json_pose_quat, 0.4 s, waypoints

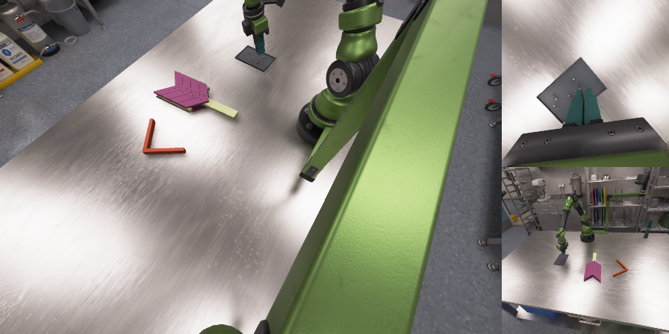R 345 -168 826, -12 -18 -98, -84 55 0, 6. Camera 11 450 1282, 21 -34 -92, -85 -52 0
{"arm": {"position": [0.345, -0.168, 0.826], "rotation": [0.096, 0.473, -0.875, 0.050], "gripper": 0.006}}

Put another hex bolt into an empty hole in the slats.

{"arm": {"position": [0.365, -0.109, 0.844], "rotation": [0.242, 0.201, -0.948, 0.049], "gripper": 0.004}}
